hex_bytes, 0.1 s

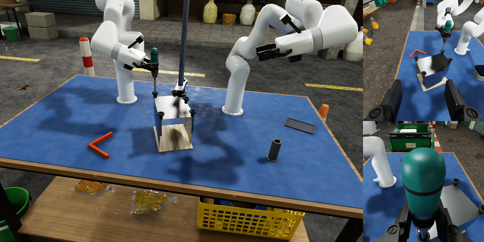R -121 370 1056, 93 32 -15, -16 0 -99, 34. L 299 235 849, -93 34 14, 15 0 99, 62. Camera 705, 2 53 85, 100 -4 0

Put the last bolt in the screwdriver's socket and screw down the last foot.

8008067F8800800800BA38008008008008008004D5
